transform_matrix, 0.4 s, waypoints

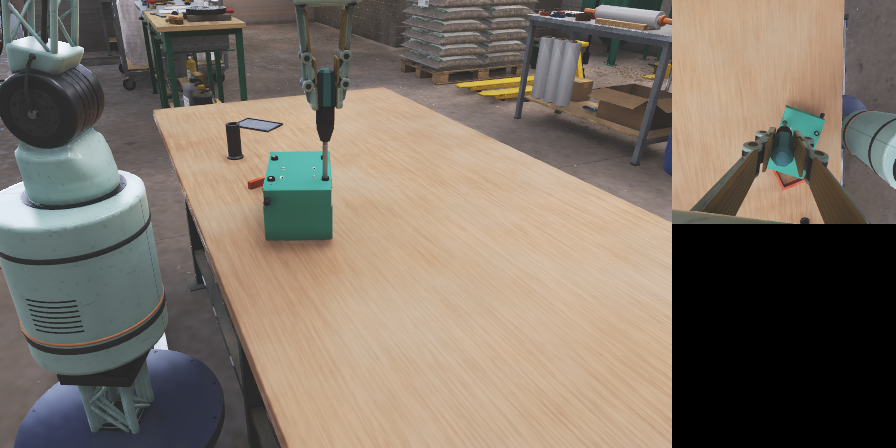R 59 -510 296, 4 -1 -100, -26 97 -1, 33. Base. Camera -928 -573 538, 89 4 -46, 5 -100 0
matrix: -0.966 -0.255 0.036 0.059 -0.256 0.967 -0.006 -0.510 -0.034 -0.015 -0.999 0.296; gripper: 0.033
base: 0.000 0.000 0.000

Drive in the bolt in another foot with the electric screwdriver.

matrix: -0.967 -0.255 0.022 0.058 -0.256 0.967 -0.007 -0.510 -0.019 -0.012 -1.000 0.292; gripper: 0.020
